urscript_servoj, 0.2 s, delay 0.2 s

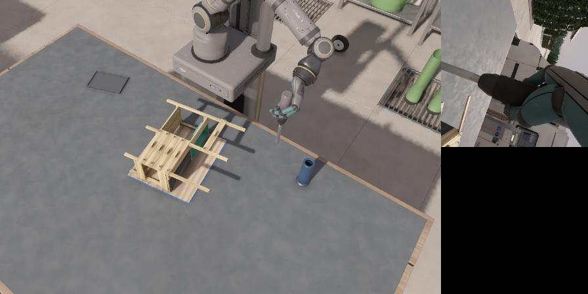R joints -82 27 2 92 -67 73 49, 283 411 304, 56 -57 -60, 71 71 -1, 0, tips 13 40 102, 17 48 103, 3 37 103. Torso joints 572. Base. Camera 972 724 1138, -48 -35 -81, -60 80 1
servoj([-1.4358, 0.4772, 0.0269, 1.5991, -1.1607, 1.2785, 0.8477])
rq_move(255)
set_thumb([0.013, 0.040, 0.102])
set_index([0.017, 0.048, 0.103])
set_middle([0.003, 0.037, 0.103])
set_torso([0.572])
set_base([0.000, 0.000, 0.0000])

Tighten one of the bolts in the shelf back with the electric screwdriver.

servoj([-1.4113, 0.3906, -0.0049, 1.7178, -1.0638, 1.4265, 0.9579])
set_thumb([0.010, 0.052, 0.097])
set_index([0.017, 0.039, 0.099])
set_middle([0.004, 0.035, 0.102])
set_base([0.000, 0.000, -0.0001])
